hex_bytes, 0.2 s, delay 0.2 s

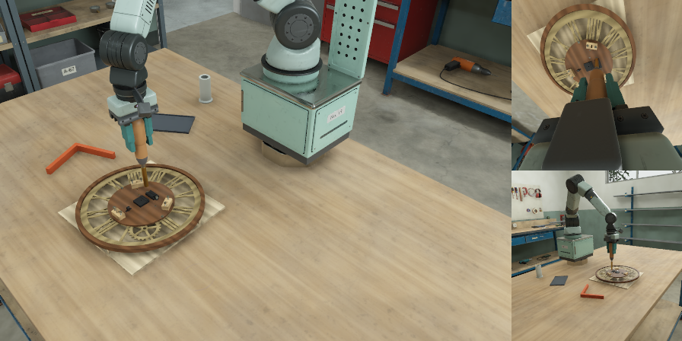R -257 607 878, 0 100 0, 76 0 65, 34. Camera 791, 1 62 79, 100 -2 0

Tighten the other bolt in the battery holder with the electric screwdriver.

800800800800800800FF7
